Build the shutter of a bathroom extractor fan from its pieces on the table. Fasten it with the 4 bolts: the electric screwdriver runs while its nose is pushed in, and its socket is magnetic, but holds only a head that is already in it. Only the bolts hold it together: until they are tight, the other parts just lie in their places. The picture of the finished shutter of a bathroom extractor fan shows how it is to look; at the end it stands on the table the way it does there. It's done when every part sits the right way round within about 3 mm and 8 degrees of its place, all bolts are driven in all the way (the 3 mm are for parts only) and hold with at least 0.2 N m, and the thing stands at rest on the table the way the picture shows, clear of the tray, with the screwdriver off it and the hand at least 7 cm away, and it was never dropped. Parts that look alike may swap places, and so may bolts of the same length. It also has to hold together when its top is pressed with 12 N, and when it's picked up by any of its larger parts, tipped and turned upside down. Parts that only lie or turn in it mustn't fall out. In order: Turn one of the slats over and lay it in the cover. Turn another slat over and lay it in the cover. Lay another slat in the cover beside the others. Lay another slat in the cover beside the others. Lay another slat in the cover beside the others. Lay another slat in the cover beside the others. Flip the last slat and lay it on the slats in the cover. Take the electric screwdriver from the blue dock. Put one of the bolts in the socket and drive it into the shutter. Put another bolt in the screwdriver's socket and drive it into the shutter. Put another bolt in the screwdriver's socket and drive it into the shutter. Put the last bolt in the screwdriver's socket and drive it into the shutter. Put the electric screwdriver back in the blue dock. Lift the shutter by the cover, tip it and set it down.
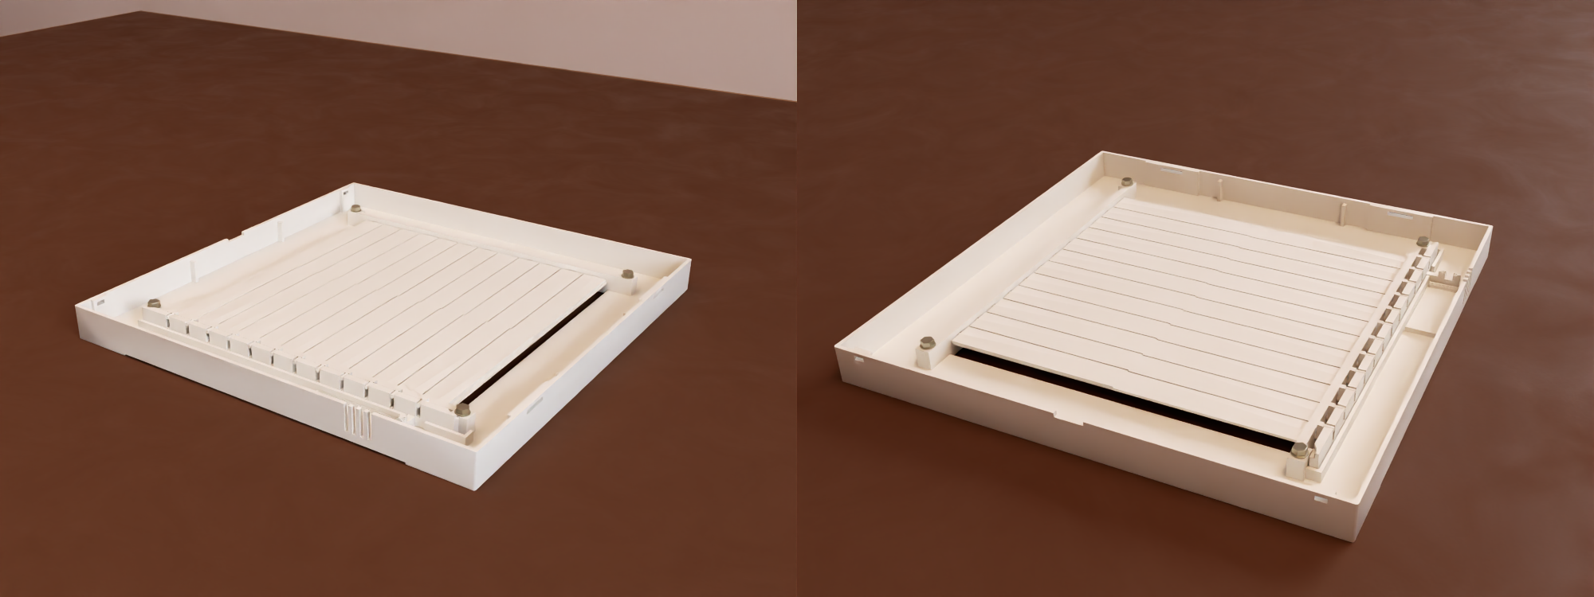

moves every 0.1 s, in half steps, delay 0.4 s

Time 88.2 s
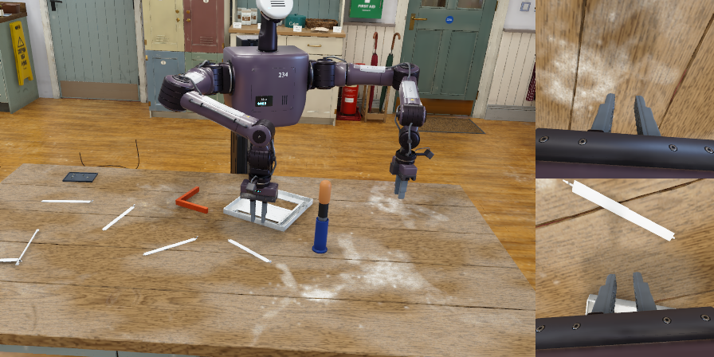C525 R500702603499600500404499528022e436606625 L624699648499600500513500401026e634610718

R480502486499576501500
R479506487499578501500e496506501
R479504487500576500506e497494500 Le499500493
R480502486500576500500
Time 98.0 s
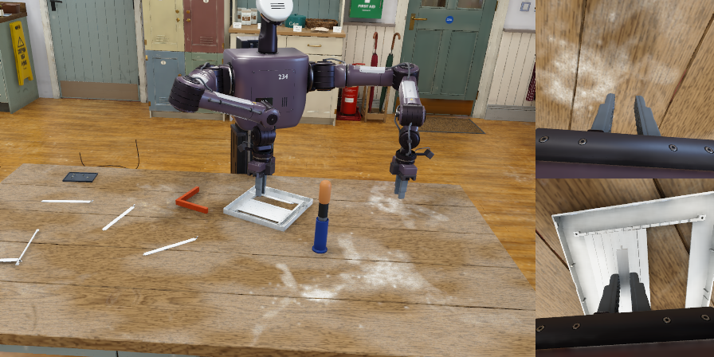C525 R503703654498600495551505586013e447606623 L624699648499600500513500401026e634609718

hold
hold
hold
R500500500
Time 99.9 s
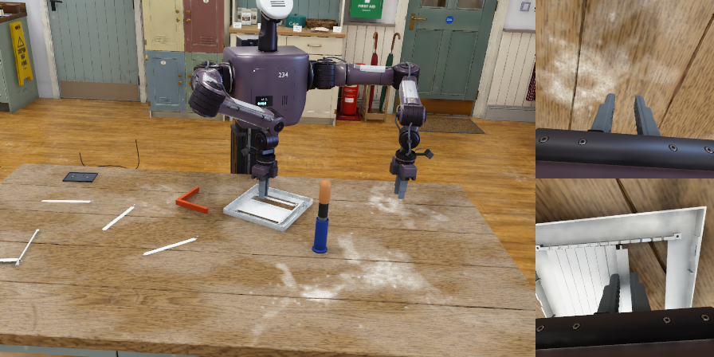C525 R505712664497600495549506587013e459609623 L624699648499600500513500401026e634609718

hold
hold
hold
hold
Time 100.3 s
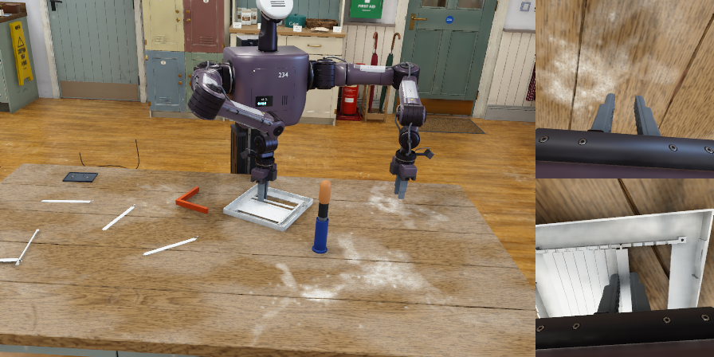C525 R505715663497600495548505587013e459611623 L624699648499600500513500401026e634609718

hold
hold
hold
hold
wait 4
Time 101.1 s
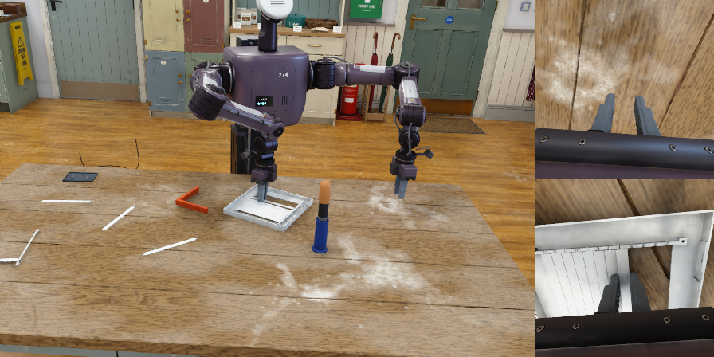C525 R505715664497600496548505588013e459611623 L624699648499600500513500401026e634609718

R497500500500500500514
R497500500500500500509
R499498501
R499498501
hold
R497496500
R497492500501500499485
R497492500
R496496499503500497500
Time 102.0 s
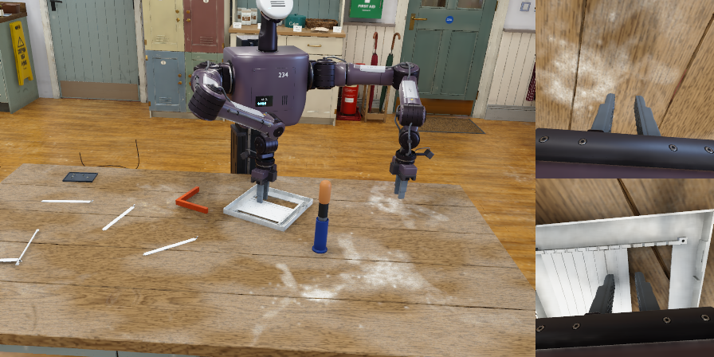C525 R505715664497600496548505588027e459611623 L624699648499600500513500401026e634609718

R494498494504500496500
R492500491
R493504496503500497500
R496506499
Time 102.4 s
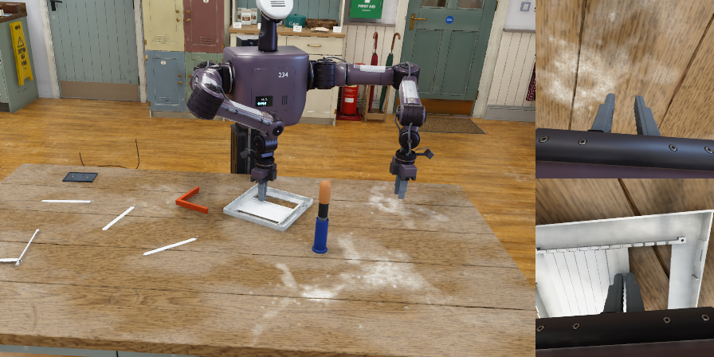C525 R505714663497600496548505588003e458611623 L624699648499600500513500401026e634609718

R499506499
R500504500
R501504501
R503504500
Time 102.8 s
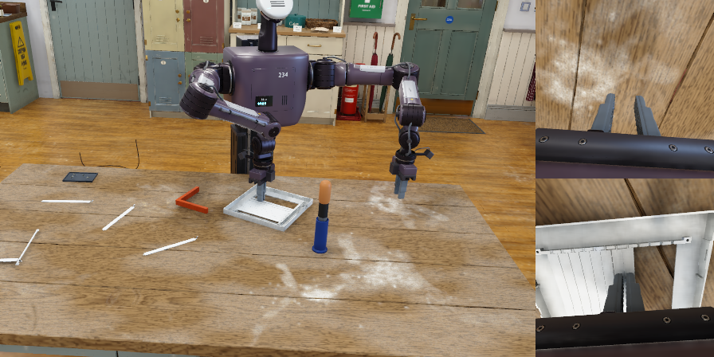C525 R503714662499600499548501588003e452611623 L624699648499600500513500401026e634609718

R506504497
R509502497
R506500497
R501496499
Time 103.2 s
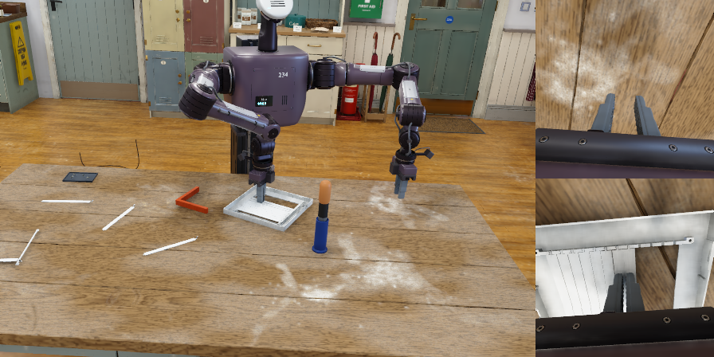C525 R503715662499600499548501588003e452611623 L624699648499600500513500401026e634609718

R500492500
R499488501
R499490501
hold
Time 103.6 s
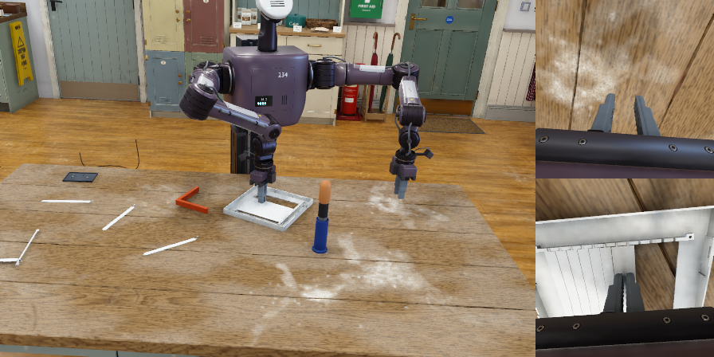C525 R504715661499600500548501588003e453611623 L624699648499600500513500401026e634609718

hold
hold
hold
hold
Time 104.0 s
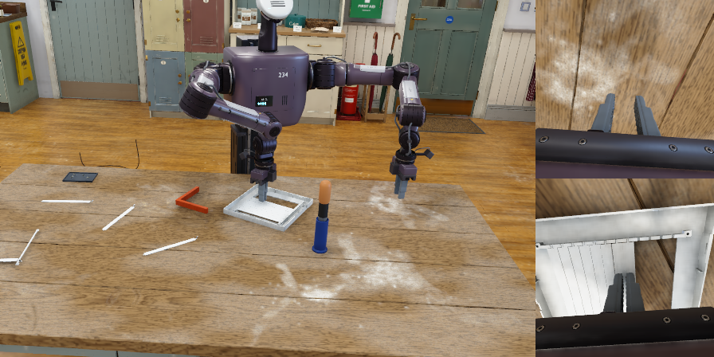C525 R505713661500600499548501588003e452610623 L624699648499600500513500401026e634609718

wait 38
R497490500
R496462499
R486444491500496500506e469456505
R463452469500486500500 Le500500494
R441468446500478500500
R428484433501474499500
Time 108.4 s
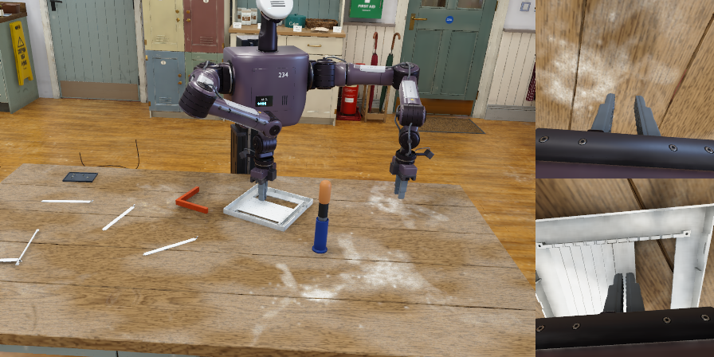C525 R505711661499600499548501588003e452610623 L624699648499600500513500401026e634609718

R426496430501472499506
R427496429500472500500
R428496430499470501500
R428494430499470501500
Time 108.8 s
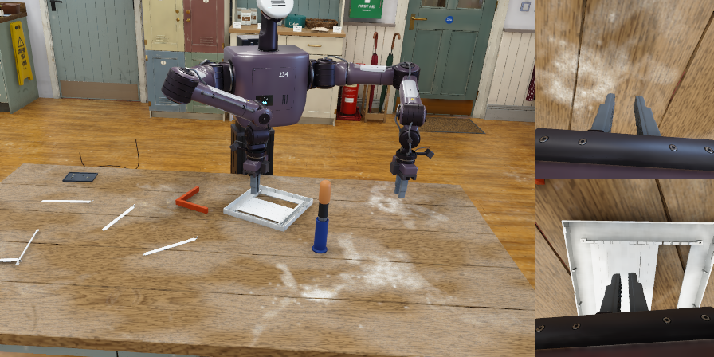C525 R496702652500600499537501593009e439600625 L624699648499600500513500401026e634609718

R428494430499472501506
R427496429500472500500
R426498430500470500500
R428496430499470501500e462518532
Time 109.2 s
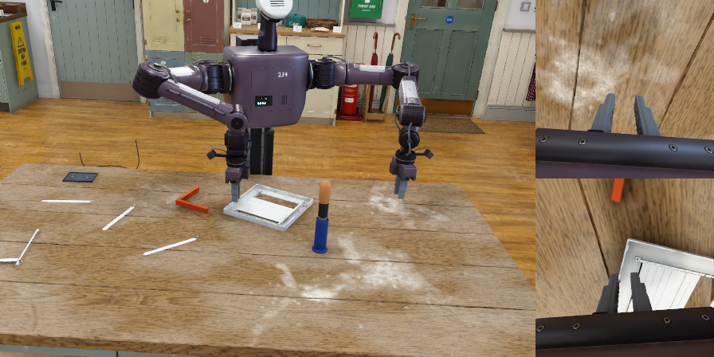C525 R480702636500600500516500599015e416599634 L624699648499600500513500401026e634609718

R428496430499472501505
R427496432500472500500
R428494430499472501500
R428494430499472501500
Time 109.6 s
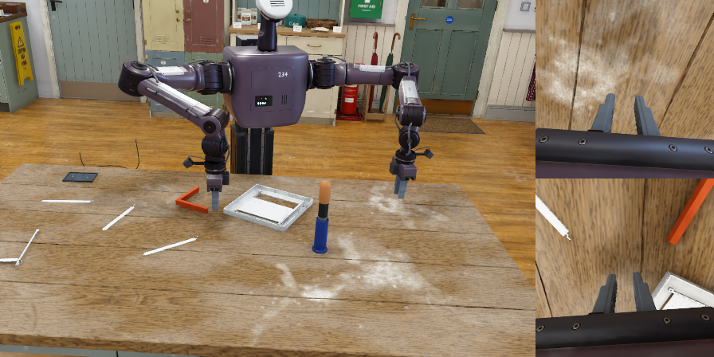C525 R464701620500600501494499600021e402601644 L624699648499600500513500401026e634609718

R428494430500472500506
R428494430500470500500
R430498432497470500500
R433506434497474500500
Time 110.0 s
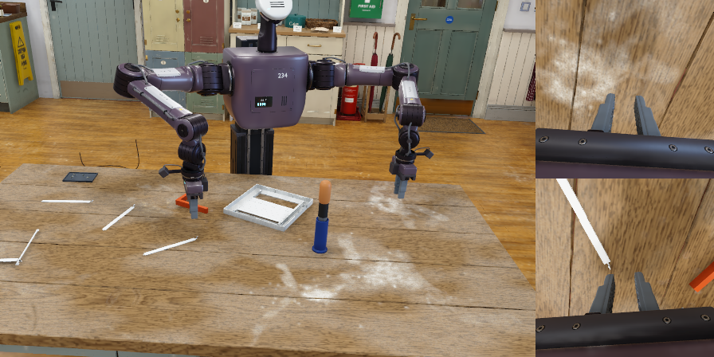C525 R448700604499600501473499596026e397604649 L624699648499600500513500401026e634610718

R442518444499478501500
R465534467499486501500
R485540487499494501500e513522485
R496524499 Le499494493
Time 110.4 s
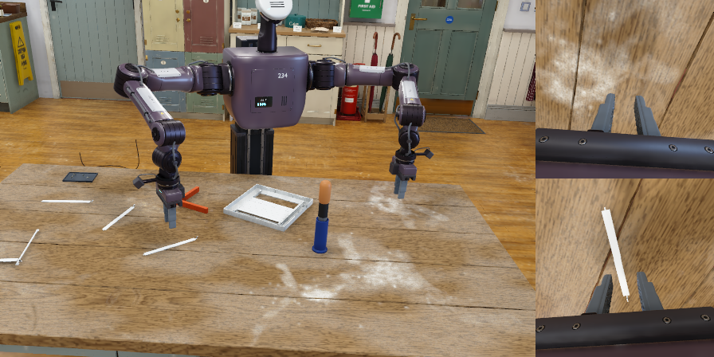C525 R432700588500600501452499588032e397604648 L624699648499600500513500401026e634610718

hold
hold
hold
hold
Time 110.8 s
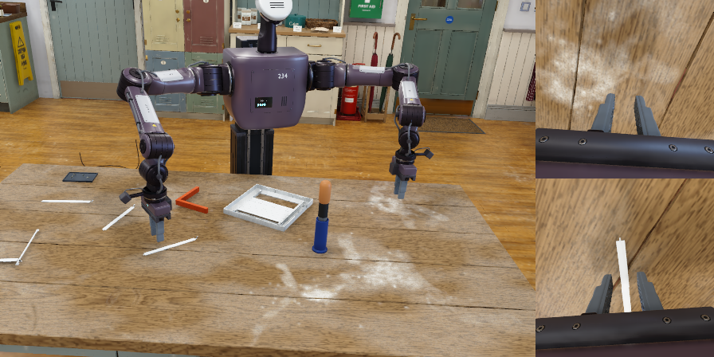C525 R425707581499600501444499583032e401606644 L624699648499600500513500401026e634610718

hold
hold
hold
hold
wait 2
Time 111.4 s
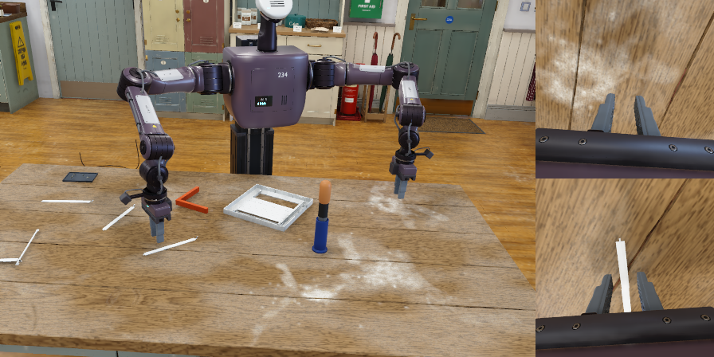C525 R425707581499600501445499583032e401606644 L624699648499600500513500401026e634609718

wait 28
R499506501500498500492e504512496
R499524499
R499534499499498499500e509526489
R501532499
R499528501
R500520500500500500495
R500512500
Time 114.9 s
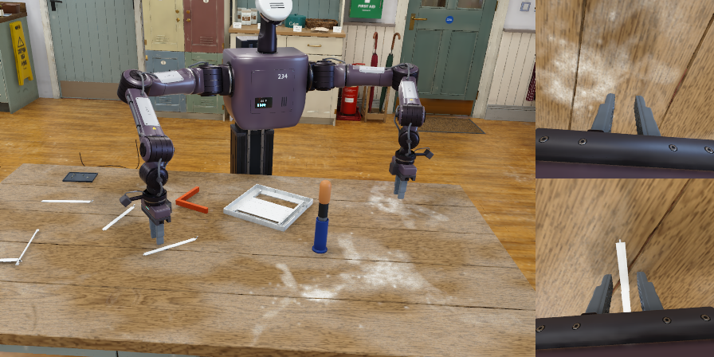C525 R425710581499600501444499583032e401608643 L624699648499600500513500401026e634610718

R501510501
R500508503
hold
hold
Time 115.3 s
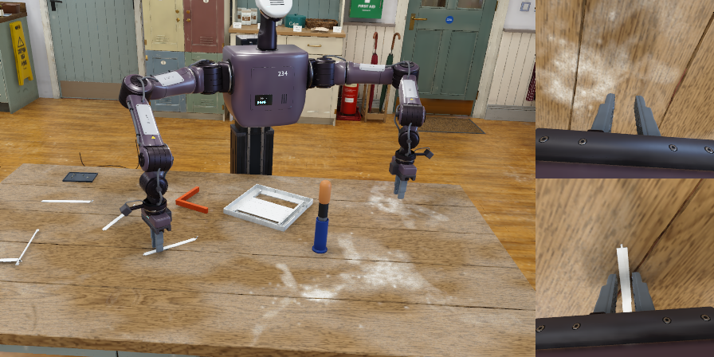C525 R425716580500600501443499582019e403611642 L624699648499600500513500401026e634608717

R500502503500500500492
hold
hold
hold
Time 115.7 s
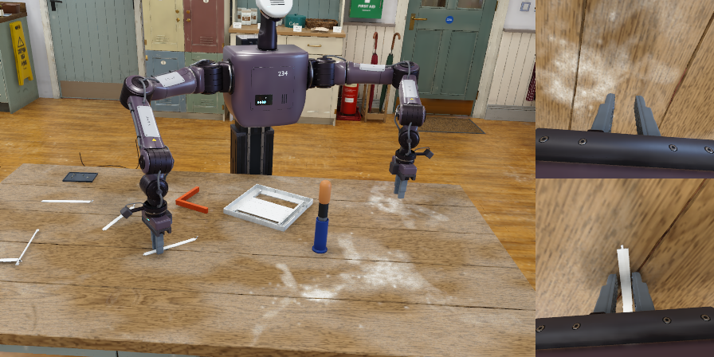C525 R425718580500600500443500582019e403612642 L624698648499600500513500401026e634608718

hold
R500502503500500500495
hold
R500502503500500500495
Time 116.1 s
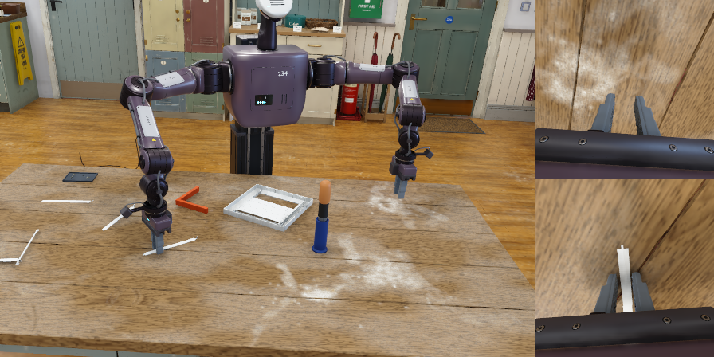C525 R425718580500600500443500582017e403612642 L624699648499600500513500401026e634608717

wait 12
R500484503
R500460503
R499442501
R499434504
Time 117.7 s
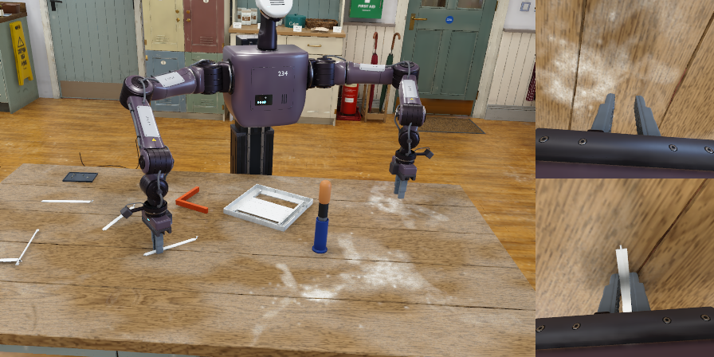C525 R425718580500600500443500582012e403612642 L624699648499600500513500401026e634608717

R500440503
R501454501
R499474501
R499490501
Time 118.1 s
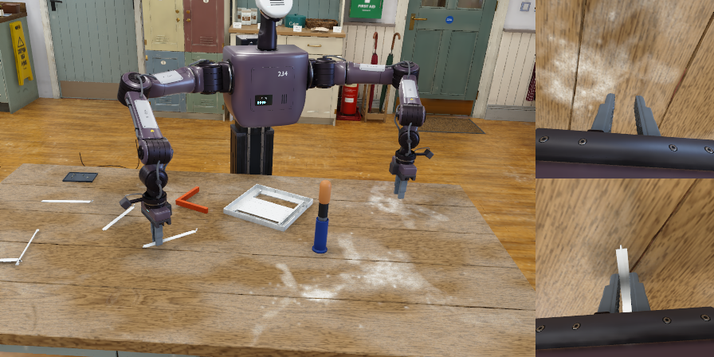C525 R425708580500600500443500582012e401610644 L624699648499600500513500401026e634608718

hold
hold
hold
hold
